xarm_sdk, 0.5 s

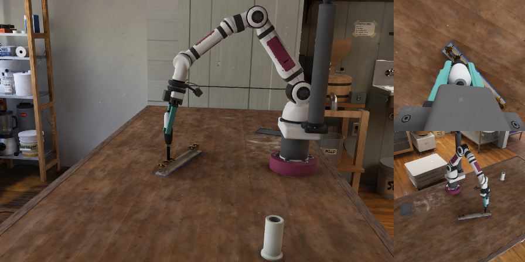R 460 85 150, 21 12 -97, 37 -93 -3, 30. Camera 251 1308 470, 8 -96 -25, -100 -9 2
arm.set_servo_cartesian([459.9, 84.5, 150.2, -178.1, -13.7, 21.4])
arm.set_gripper_position(315)

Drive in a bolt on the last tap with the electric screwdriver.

arm.set_servo_cartesian([459.8, 84.9, 151.6, -178.2, -14.0, 21.8])
arm.set_gripper_position(214)
